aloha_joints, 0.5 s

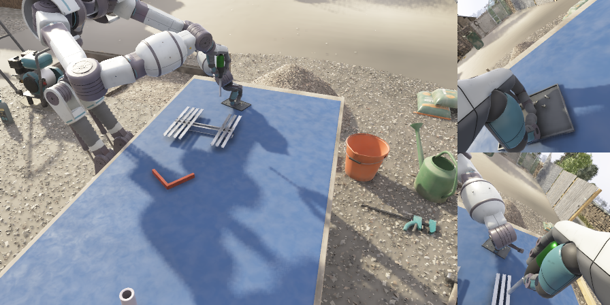R joints 95 41 -69 98 93 -56 -20, 748 -25 329, 7 16 -98, 34 92 18, 16, tips 24 41 153, 33 77 154, 9 77 155. L joints 76 36 -78 85 33 -105 129, 741 284 2, 0 4 -100, -14 -99 -4, 0, tips 24 -50 132, 28 -67 135, 9 -54 86. Torso joints 495. Base. Camera 1220 -1434 968, -23 77 -59, 95 30 2
[1.334, 0.632, -1.354, 1.489, 0.583, -1.828, 2.253, 0.00, 0.024, -0.050, 0.132, 0.028, -0.067, 0.135, 0.009, -0.054, 0.086, 1.657, 0.722, -1.213, 1.706, 1.627, -0.974, -0.346, 0.13, 0.024, 0.041, 0.153, 0.033, 0.077, 0.154, 0.009, 0.077, 0.155, 0.495, 0.000, 0.000, 0.000]

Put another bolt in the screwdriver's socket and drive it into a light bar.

[1.336, 0.634, -1.351, 1.494, 0.584, -1.833, 2.252, 0.00, 0.024, -0.053, 0.131, 0.028, -0.064, 0.134, 0.009, -0.055, 0.084, 1.657, 0.722, -1.212, 1.708, 1.627, -0.974, -0.345, 0.01, 0.025, 0.063, 0.145, 0.032, 0.064, 0.150, 0.008, 0.067, 0.151, 0.495, 0.000, 0.000, 0.000]
